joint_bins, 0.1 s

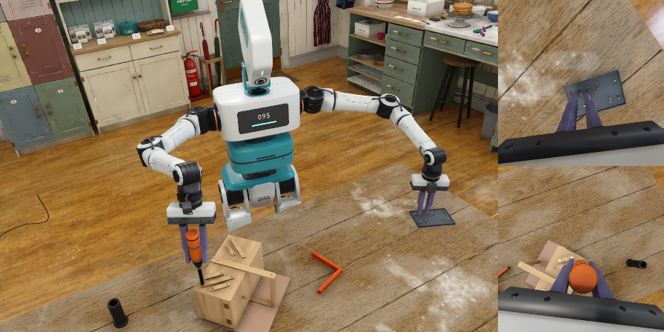R joints 97 41 -82 64 -101 92 -140, 636 -353 1036, 25 -8 -96, -31 -95 0, 37. L joints 65 73 -81 70 -91 73 155, 436 565 794, 0 0 -100, 37 93 0, 17. Torso joints 359. Base. Camera 1455 -338 1854, -82 16 -55, 25 97 -8

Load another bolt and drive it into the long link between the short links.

128 128 128 128 128 128 128 1 128 128 128 128 128 127 128 19 128 128 128 128
